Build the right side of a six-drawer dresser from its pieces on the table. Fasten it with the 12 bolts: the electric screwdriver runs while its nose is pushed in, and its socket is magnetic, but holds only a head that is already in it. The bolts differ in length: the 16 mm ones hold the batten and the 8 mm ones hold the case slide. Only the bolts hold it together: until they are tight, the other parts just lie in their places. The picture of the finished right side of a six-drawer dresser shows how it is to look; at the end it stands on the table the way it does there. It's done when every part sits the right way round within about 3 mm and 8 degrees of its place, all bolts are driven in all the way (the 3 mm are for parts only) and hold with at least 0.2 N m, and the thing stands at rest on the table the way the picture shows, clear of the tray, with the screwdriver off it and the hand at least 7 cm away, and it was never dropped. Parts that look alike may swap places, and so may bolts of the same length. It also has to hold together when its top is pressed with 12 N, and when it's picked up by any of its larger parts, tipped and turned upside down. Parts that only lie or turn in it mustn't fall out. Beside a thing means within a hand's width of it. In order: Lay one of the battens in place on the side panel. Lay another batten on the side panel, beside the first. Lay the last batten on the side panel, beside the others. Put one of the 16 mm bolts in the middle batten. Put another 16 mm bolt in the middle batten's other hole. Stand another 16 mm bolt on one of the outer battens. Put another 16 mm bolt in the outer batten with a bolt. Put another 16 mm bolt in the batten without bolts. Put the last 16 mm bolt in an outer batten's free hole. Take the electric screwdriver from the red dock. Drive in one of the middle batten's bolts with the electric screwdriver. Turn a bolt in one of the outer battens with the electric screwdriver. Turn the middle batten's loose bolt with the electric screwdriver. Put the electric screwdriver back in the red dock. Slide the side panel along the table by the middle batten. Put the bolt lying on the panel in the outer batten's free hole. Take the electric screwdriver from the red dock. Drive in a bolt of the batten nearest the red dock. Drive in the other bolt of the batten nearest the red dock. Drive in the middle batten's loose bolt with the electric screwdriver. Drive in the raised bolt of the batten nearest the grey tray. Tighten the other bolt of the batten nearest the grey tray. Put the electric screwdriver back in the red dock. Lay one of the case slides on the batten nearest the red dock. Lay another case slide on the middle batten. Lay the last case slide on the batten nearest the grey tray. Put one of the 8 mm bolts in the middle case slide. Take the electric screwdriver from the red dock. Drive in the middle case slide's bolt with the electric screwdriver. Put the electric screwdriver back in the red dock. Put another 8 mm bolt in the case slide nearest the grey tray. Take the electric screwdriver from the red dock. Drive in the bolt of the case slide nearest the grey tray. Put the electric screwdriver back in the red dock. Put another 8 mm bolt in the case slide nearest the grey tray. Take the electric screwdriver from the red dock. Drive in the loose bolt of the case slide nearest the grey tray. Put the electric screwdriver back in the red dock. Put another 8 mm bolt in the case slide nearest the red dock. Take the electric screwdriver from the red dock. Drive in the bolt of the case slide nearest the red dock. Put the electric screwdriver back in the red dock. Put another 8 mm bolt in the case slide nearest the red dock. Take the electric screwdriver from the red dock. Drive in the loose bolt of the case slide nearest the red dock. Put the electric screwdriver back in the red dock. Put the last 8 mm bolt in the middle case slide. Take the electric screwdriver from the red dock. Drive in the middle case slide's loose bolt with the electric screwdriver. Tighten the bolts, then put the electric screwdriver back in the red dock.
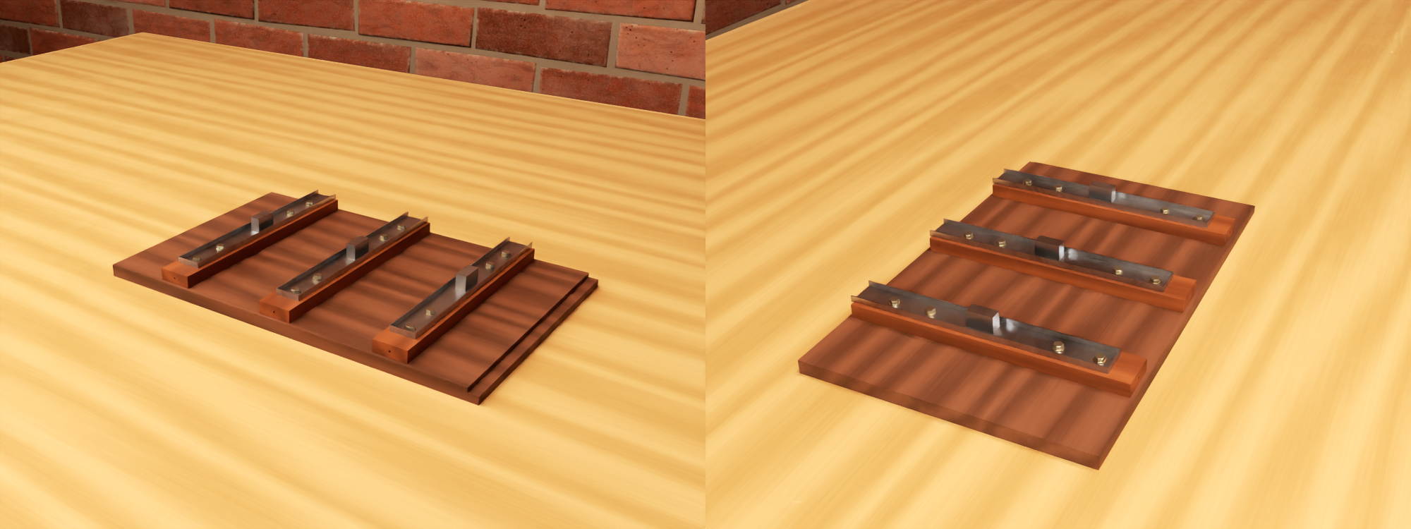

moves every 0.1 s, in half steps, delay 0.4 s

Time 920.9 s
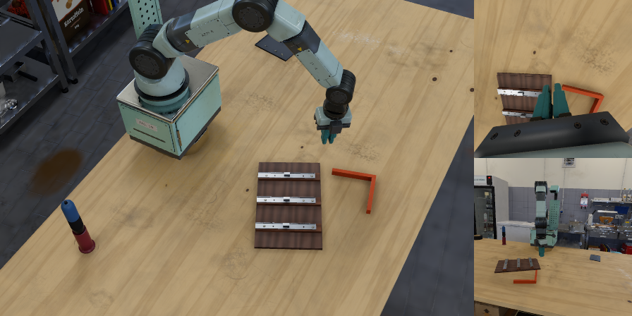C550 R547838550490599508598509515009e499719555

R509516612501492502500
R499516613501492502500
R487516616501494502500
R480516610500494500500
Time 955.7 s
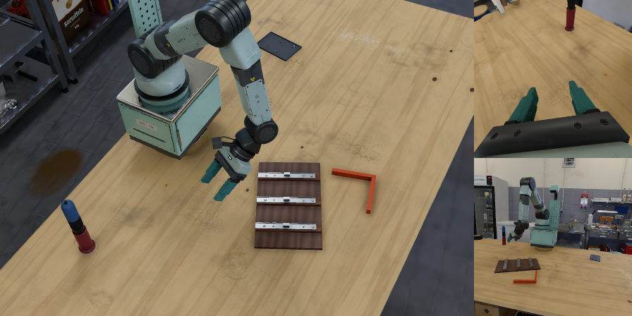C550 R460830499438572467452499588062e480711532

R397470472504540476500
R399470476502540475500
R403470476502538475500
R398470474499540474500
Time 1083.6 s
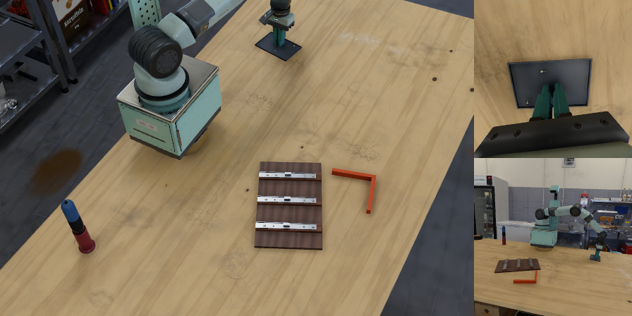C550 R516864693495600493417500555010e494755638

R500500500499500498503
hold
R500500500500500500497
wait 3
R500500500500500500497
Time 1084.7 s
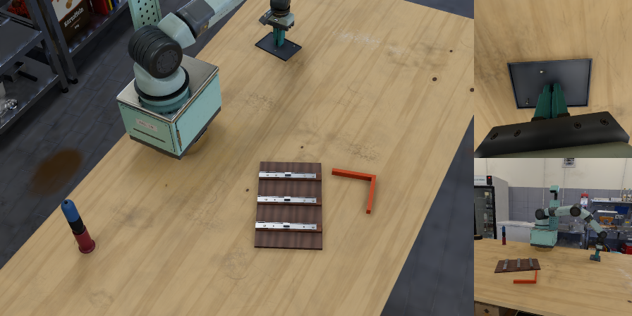C550 R516864693495600493417500555006e493755638

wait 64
R500494500
R501478497500502500500
R504464485498508501500
R510460460495518504500
R516466433491528509500
R520470409488538512500
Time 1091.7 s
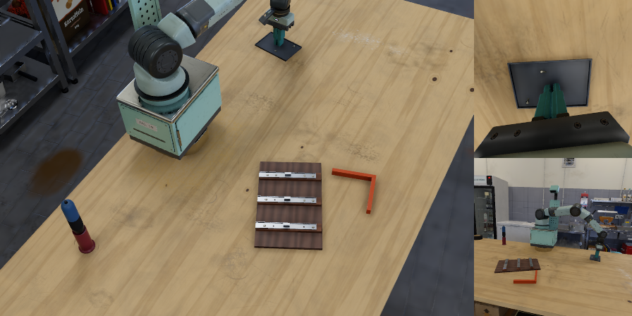C550 R516863693495600493417500556005e493755638

R519472397484544514500e533466439
R520474390485546516500
R518478395488544517500
R519480392489546518500
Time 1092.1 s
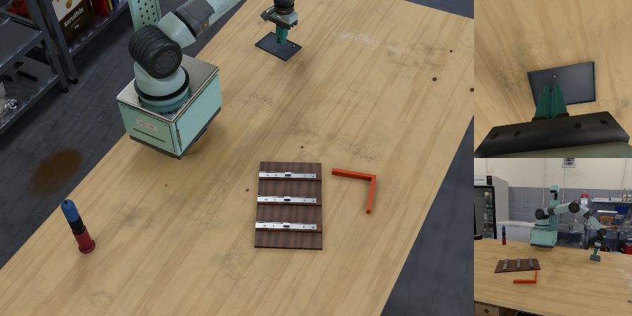C550 R518856683490599490426500567005e495747633

R514482395491544519500
R513482393493544519500
R510484397493544519500
R510486392493544519500
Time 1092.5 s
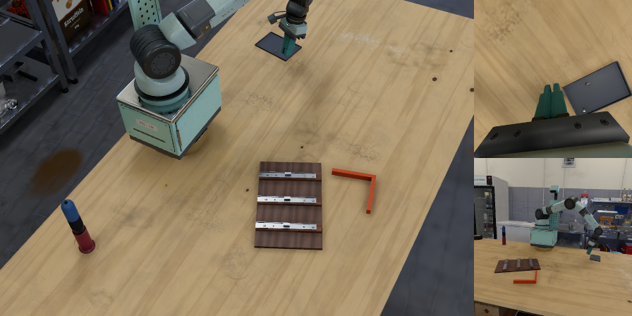C550 R522851661476596487451500587005e502740620

R508488393498544519500
R506488392500544520500
R504488393500544520500
R503488395500542520500
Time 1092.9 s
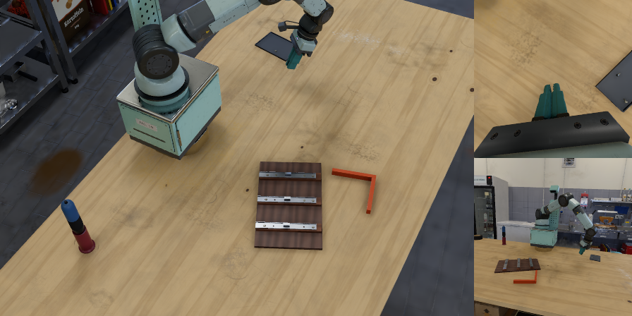C550 R525848639460591492481500598005e507736604

R503490395502542519500
R501492396504542518500
R498492395506542517500
R496494396507542516500
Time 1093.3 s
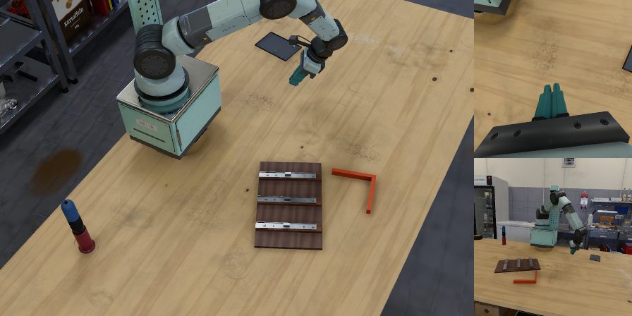C550 R525845617447585507513500599005e510734585

R496494394508544518500
R495494397510544517500
R492494396511542515500
R490496397513542514500
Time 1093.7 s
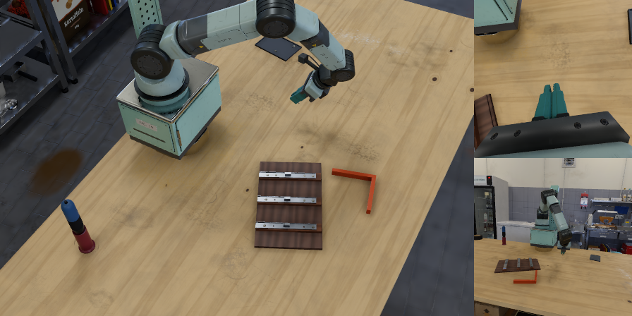C550 R525843595442577526541500591005e510735566

R489498399513542514500
R487500400515542513500e458530403
R486502397514544511500
R484502397516544510500
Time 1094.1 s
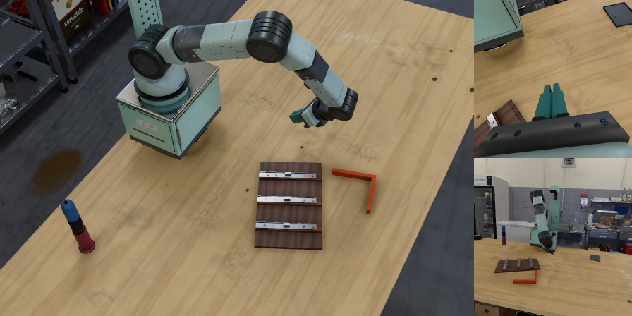C550 R523842574446568549567500574005e506737546

R485504399517544508500
R482506394519544507500
R484504397519544507500
R479506397518546505500
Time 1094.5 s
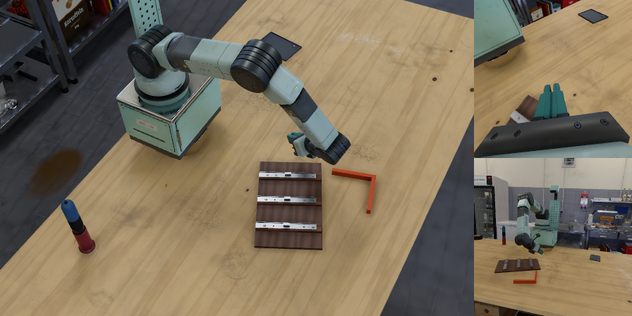C550 R521842553459558571587500550005e497743526

R478506400519546502500
R476506399521546502500
R476508399520546500500
R473512398521546497500
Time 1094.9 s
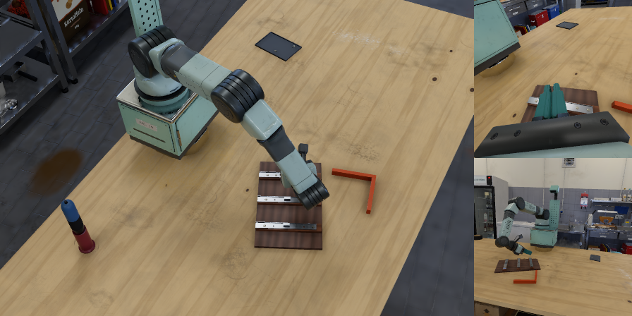C550 R517843531482546587598500520005e486751510

R475516402520546495500
R477518411518542496500
R478522424514536496500
R485528448509526496500
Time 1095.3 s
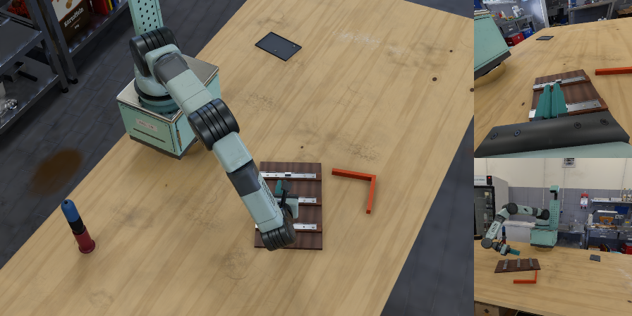C550 R511845510512533594599500487005e471762497

R491532467507516497500
R495530485504508498500
R498524496
R500514500
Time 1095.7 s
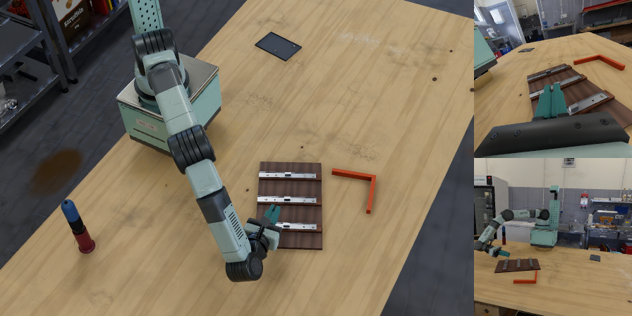C550 R506849493539521590592500460005e456776490

hold
hold
hold
hold
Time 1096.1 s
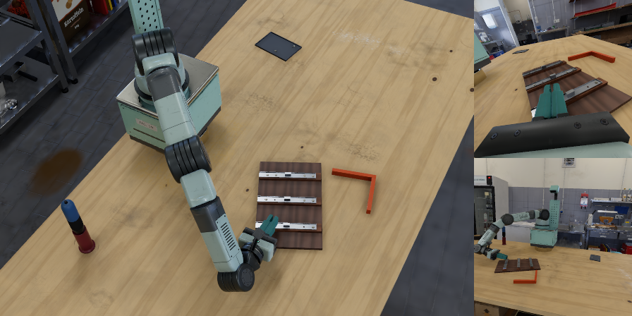C550 R505854490544519588590500456005e453785490

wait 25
R500502500
R500504500
R500508500
R500508500
hold
R500504500
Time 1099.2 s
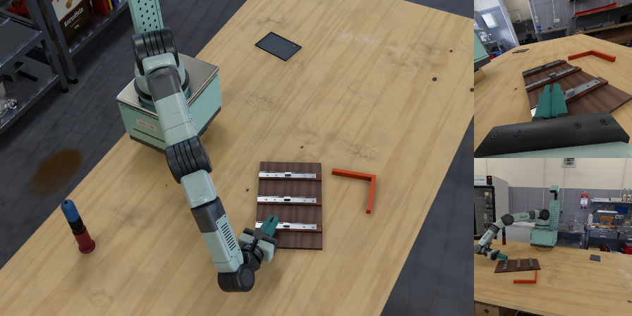C550 R505854490544519588590500456005e453786491

R500504500
R500504500
R500504500
R500504500
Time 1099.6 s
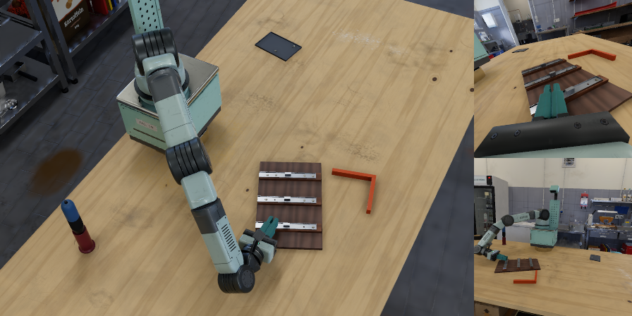C550 R505856490544519588590500456005e453788491

hold
R500502500
hold
hold
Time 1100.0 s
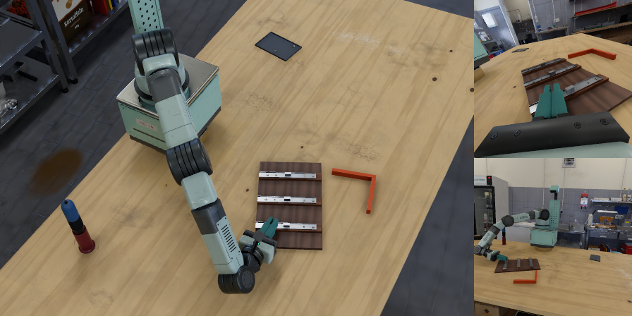C550 R505857490544519588590500456005e453789491

hold
hold
hold
R498502501
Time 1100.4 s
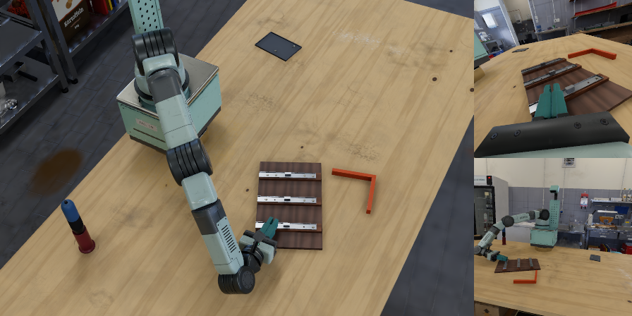C550 R505857490543519588590500456005e453789491

R497502499
hold
hold
hold
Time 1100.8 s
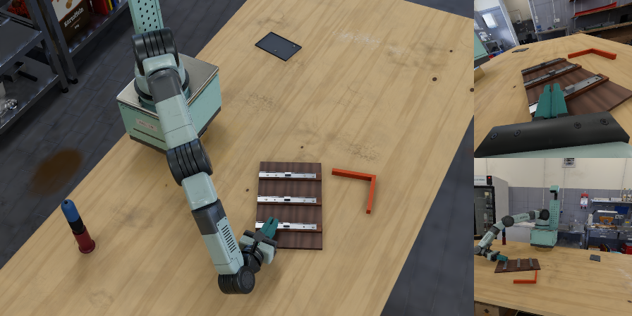C550 R505857490544519588590500456005e453789491

hold
hold
hold
R500502500
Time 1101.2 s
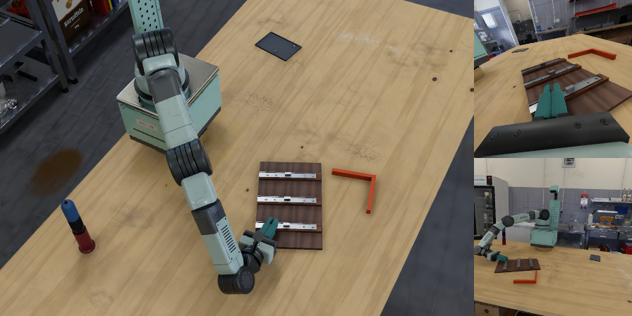C550 R505857490544519588590500456005e453789491

R503502501
R504502500
hold
hold
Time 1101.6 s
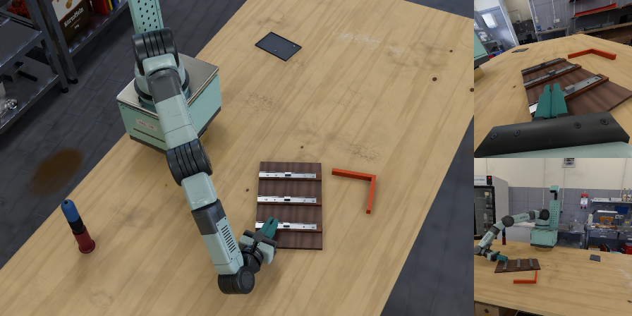C550 R505857490544519588590500456005e453789491

hold
hold
hold
R503500501
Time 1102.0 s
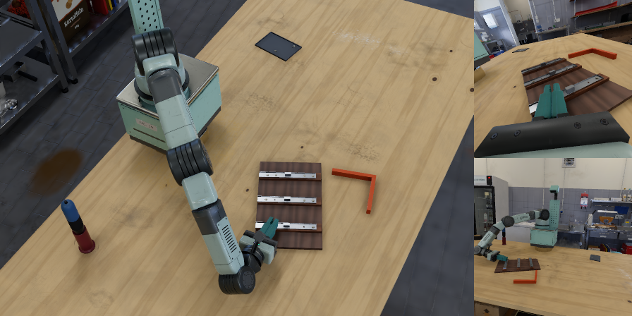C550 R505857490543519588590500456005e453790491

R502500499
hold
R500500500
hold
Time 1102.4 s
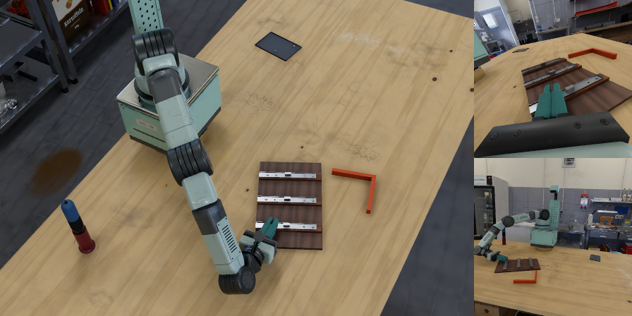C550 R505857490543519588590500456005e453790491

hold
hold
hold
hold
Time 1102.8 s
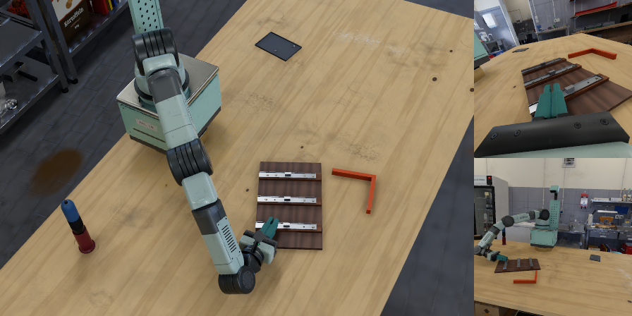C550 R505857490543519588590500456005e453789491

hold
hold
hold
hold
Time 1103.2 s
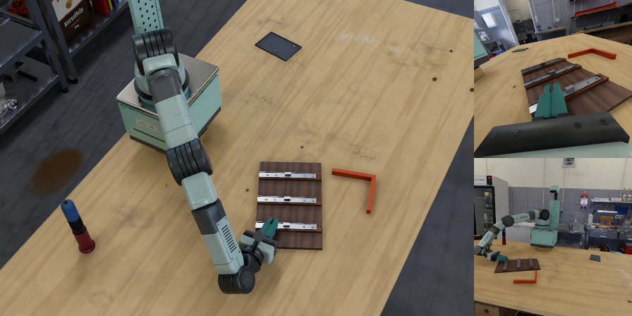C550 R505857490544519588590500456005e453789491

hold
hold
hold
hold
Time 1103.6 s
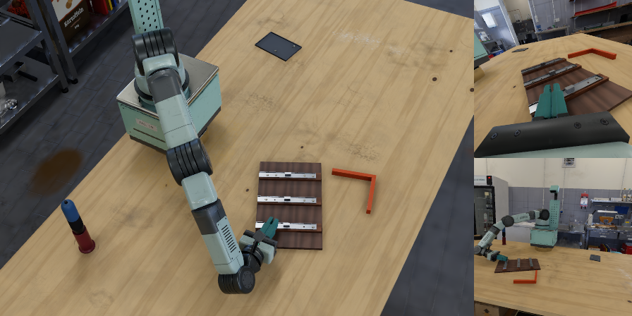C550 R505857490544519588590500456005e453789491

hold
hold
hold
hold
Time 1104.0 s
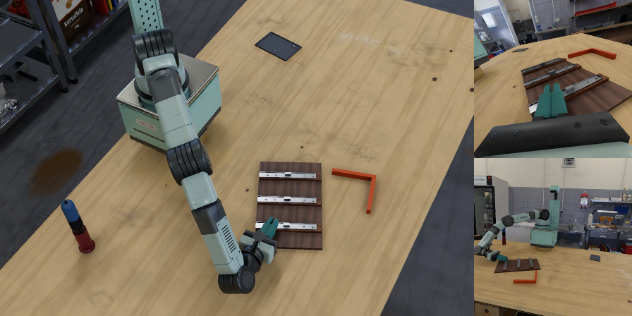C550 R505857490544519588590500456005e453789491

hold
hold
hold
hold
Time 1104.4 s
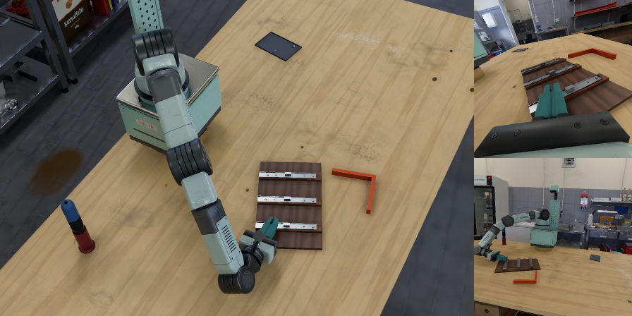C550 R505857490544519588590500456005e453789491

hold
hold
hold
hold
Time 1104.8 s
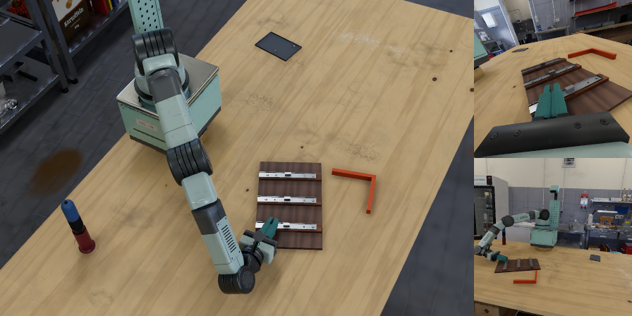C550 R505857490544519588590500456005e453789491

hold
hold
hold
hold
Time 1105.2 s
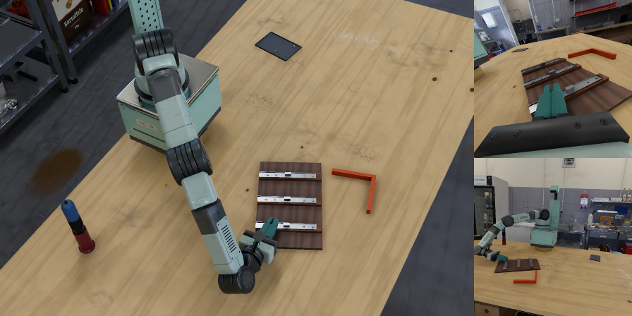C550 R505857490544519588590500456005e453789491

hold
hold
hold
hold
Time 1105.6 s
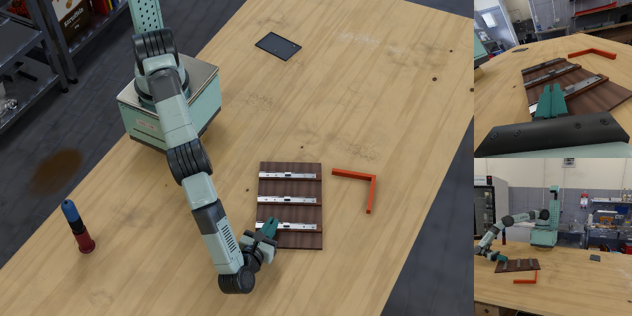C550 R505857490544519588590500456005e453789491

hold
hold
hold
hold
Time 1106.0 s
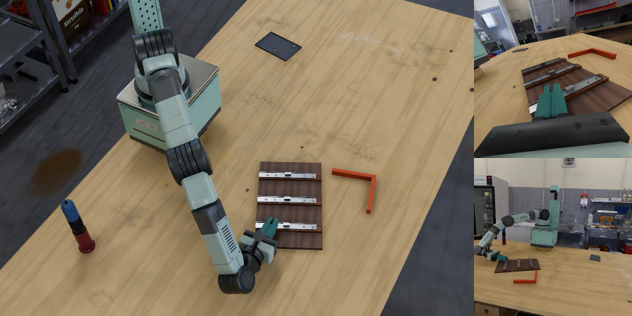C550 R505857490544519588590500456005e453789491

hold
R500500500500500500514
R500500500500500500509
hold
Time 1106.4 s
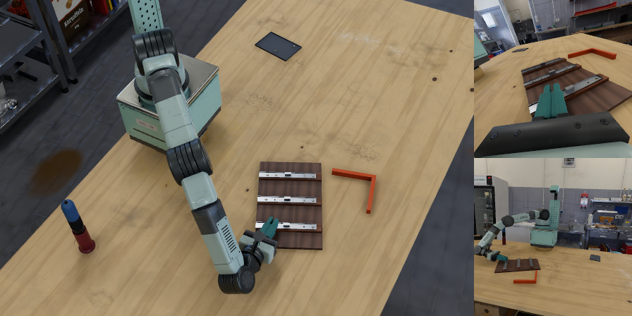C550 R505857490544519588590500456005e453789491

hold
hold
R499486498
R497468497498500501540
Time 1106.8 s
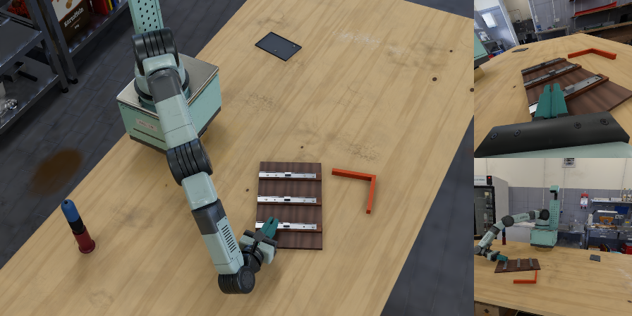C550 R505857490544519588590500456006e453789491

R485460487485498507540
R467460476469494514540
R444462460451492522538
R426462448439488526500
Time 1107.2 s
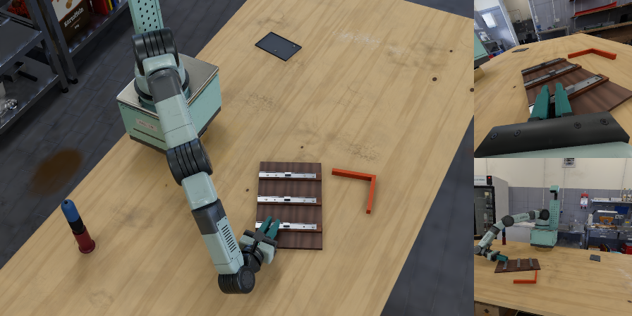C550 R505856490543519588590500456014e453788491

R412460443433486526500
R404458445435486525500
R402458450442486522500
R401458451445486519500
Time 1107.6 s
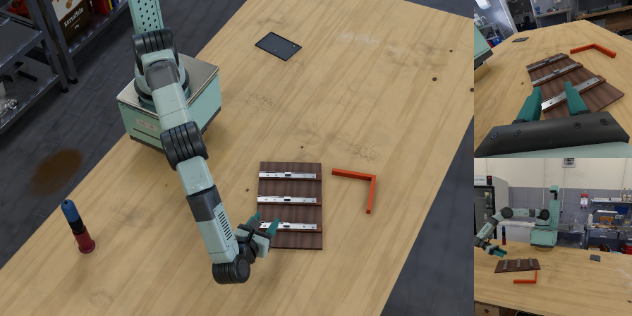C550 R499848485538539584591500458053e452767489

R401458457452486515500
R399456462459486512500
R397456468467486509500
R397458472471486509500
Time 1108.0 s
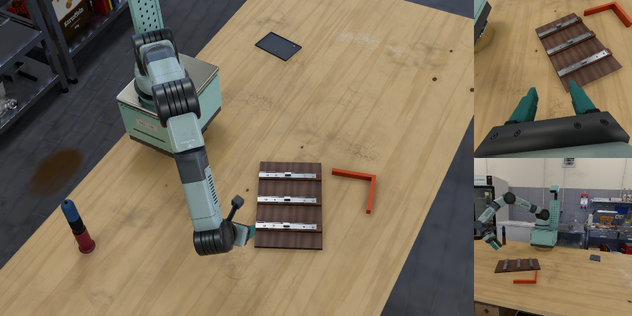C550 R480839474521578559594500467062e451736496

R396460479477486506500
R396460484482486504500
R393460487487486501500
R396462493492486502500
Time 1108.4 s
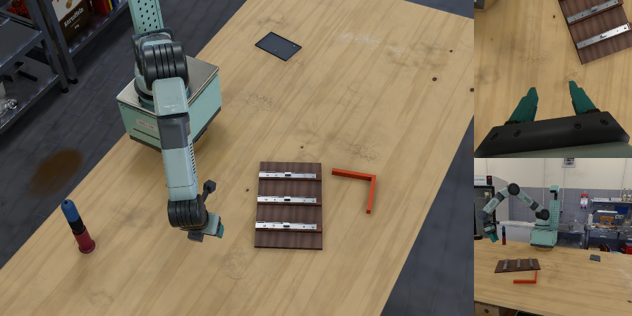C550 R459830466509593534597499477062e446718504

R396464499495488502500
R394464504495488502500
R392466510496486500500
R392468514497486499500
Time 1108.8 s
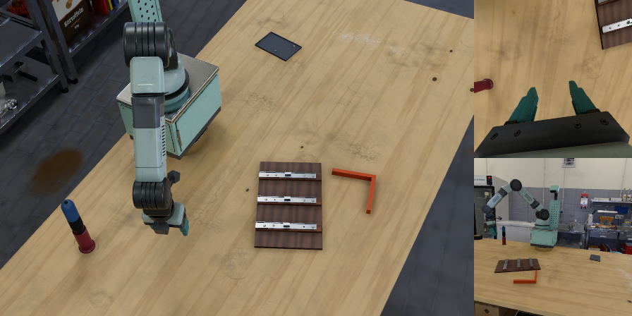C550 R437822463503598521599499487062e437709510

R395468521496486502500
R395468526495486502500
R398470531494486501500
R400474532491488500500
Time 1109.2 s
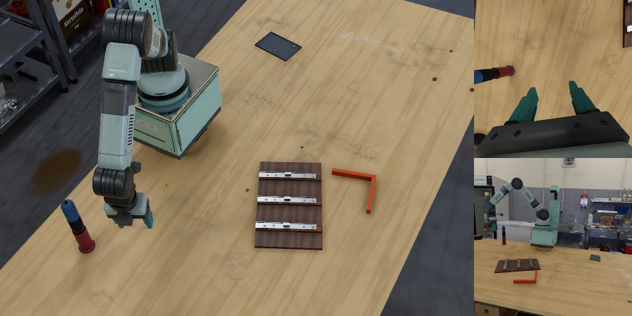C550 R415814464501598517600500496062e427704515

R407478536488488499500
R416482534486488498500
R431488532486490498500
R443494528487492500500
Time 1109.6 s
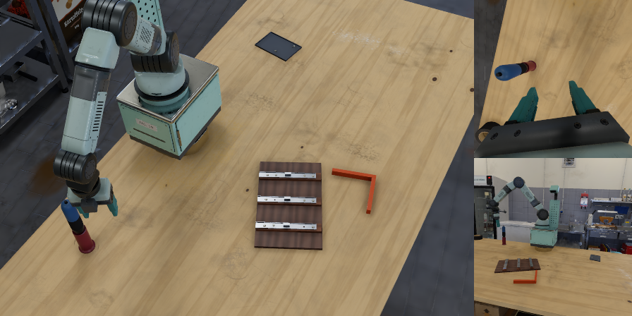C550 R393808469499599514600500506062e418699521

R461502520491494500500
R479512512496498500500
R491512504
hold
